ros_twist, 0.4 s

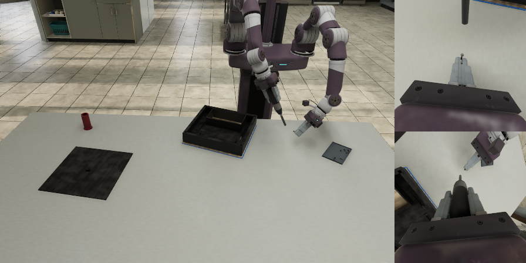R 437 -15 246, 10 47 -88, 50 74 45, 35. L 461 126 73, 16 -61 -78, -96 9 -27, 2. Base. Camera 1650 -311 877, -82 -4 -56, -6 100 0

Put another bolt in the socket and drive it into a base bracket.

right_twist: {linear: {x: 0.000, y: 0.001, z: -0.001}, angular: {x: 0.01, y: 0.01, z: 0.00}}
right_gripper: {position: 0.025}
left_twist: {linear: {x: -0.018, y: -0.054, z: -0.006}, angular: {x: -0.25, y: 0.24, z: 0.27}}
left_gripper: {position: 0.000}
cmd_vel: {linear: {x: 0.000, y: 0.000}, angular: {z: 0.000}}
